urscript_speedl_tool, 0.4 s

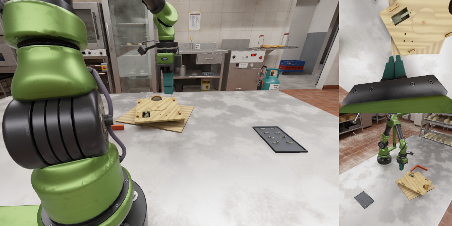R -4 160 528, 3 100 -2, 17 1 99, 6. Camera 314, -1 43 90, 100 1 0

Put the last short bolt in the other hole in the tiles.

speedl(in_tool([0.106, 0.060, 0.043, 0.01, -0.04, 1.20]), a=5)
rq_move(242)
